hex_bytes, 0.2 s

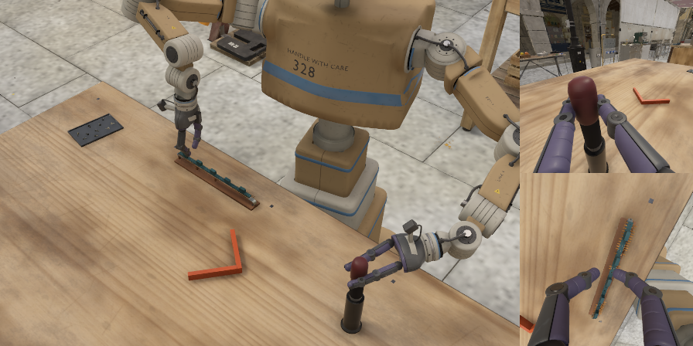R -205 1067 1290, 0 100 2, 45 -1 89, 18, tips 0 -18 146, 0 17 147. L 179 986 810, -98 14 -13, -13 -2 99, 26, tips 0 -10 150, 0 -52 155. Base. Camera 1178, -1 67 74, 100 1 0

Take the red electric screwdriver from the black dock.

7FC7FE7FF800800800DA180080080080080080089B7FC7E4800800800EB48007F27E680084E7DC800800800
